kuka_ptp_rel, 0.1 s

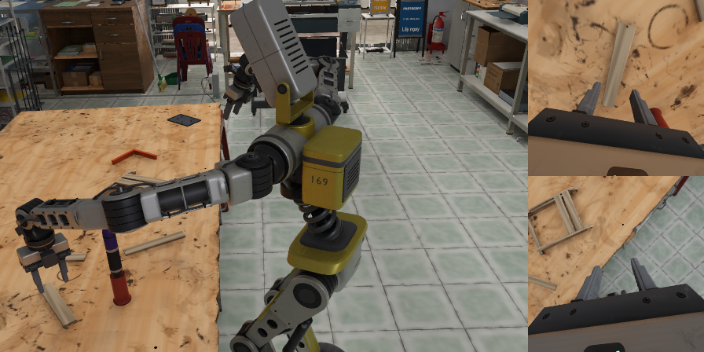R joints 120 72 -99 125 -93 87 -123, 419 -291 1047, 43 -4 -90, -9 -100 0, 52. L joints 90 58 -107 58 99 -75 -23, 503 488 840, 0 0 -100, -38 -93 0, 52. Torso joints 373. Base. Camera -450 1101 1664, 42 -78 -47, -89 -46 -2

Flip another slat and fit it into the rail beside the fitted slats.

L: PTP_REL {A1 -0.81, A2 -0.17, A3 0.10, A4 -0.50, A5 0.09, A6 0.64, A7 -0.32}
